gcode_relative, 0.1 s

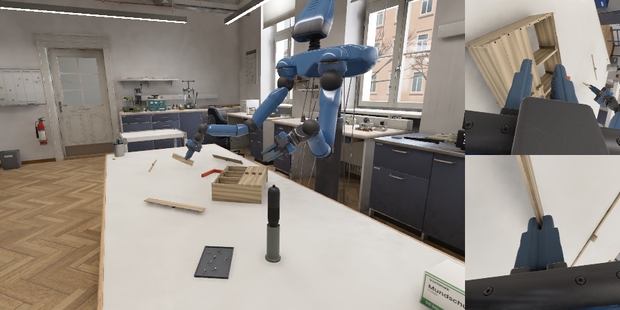R 738 -368 71, 47 -24 -85, 88 21 43, 4. L 545 353 218, 71 -43 -56, 21 -63 75, 26. Base. Camera 1129 1381 501, -37 -90 -23, -92 38 -2

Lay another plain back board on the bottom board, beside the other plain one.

T1 G91 G1 X0.2 Y0.3 Z0.6 A0.0 B0.0 C0.0 S0.0
